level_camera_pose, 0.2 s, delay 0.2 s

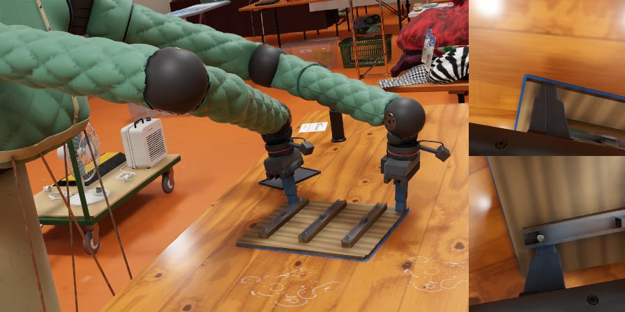R 50 612 1603, 10 99 -6, -51 -1 -86, 0. L 284 614 1472, -10 99 7, -51 1 -86, 0. Camera 635, -4 29 96, 99 15 0
R513653651510599494449499414000 L571653618490599507449501414000

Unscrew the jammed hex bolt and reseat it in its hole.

R515653649512599492449499414000 L570655619489599508449501414000
